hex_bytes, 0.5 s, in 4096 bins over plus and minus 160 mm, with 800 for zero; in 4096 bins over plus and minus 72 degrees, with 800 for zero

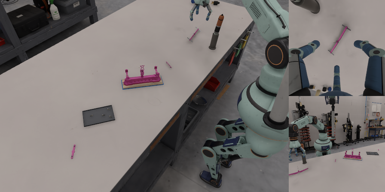R 355 680 1367, 0 100 0, -87 0 49, 99, tips 0 -58 147, 50 29 147, -50 29 147. Base. Camera 836, 0 73 69, 100 1 0

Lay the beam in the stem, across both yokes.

7DC7EBA5C8008008004D6800800800800800800800800800800800800
